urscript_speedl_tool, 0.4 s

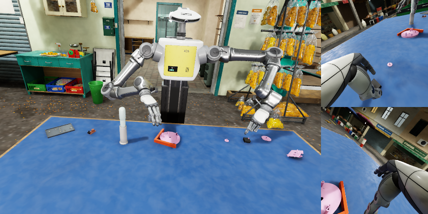R -10 476 823, 14 94 -31, 37 -34 -86, 104, tips 9 -10 133, 25 112 135, 6 113 135, -11 113 131. L 552 556 903, -24 96 16, 55 0 83, 29, tips 13 -20 134, 16 -83 136, 7 -47 80, -11 -43 71. Base. Camera 628, 2 43 90, 100 -5 0

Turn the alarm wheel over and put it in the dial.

speedl(in_tool([0.000, 0.000, 0.000, 0.00, 0.00, 0.00]), a=5) # right
rq_move(0) # right
set_thumb([0.000, 0.000, 0.000]) # right
set_index([0.000, 0.000, 0.000]) # right
set_middle([0.000, 0.000, 0.000]) # right
set_ring([0.000, 0.000, 0.000]) # right
speedl(in_tool([-0.141, 0.125, -0.019, 0.17, -0.04, -0.63]), a=5) # left
rq_move(184) # left
set_thumb([0.000, 0.000, 0.000]) # left
set_index([0.000, 0.000, 0.000]) # left
set_middle([0.000, 0.000, 0.000]) # left
set_ring([0.000, 0.000, 0.000]) # left
set_base([0.000, 0.000, 0.000])
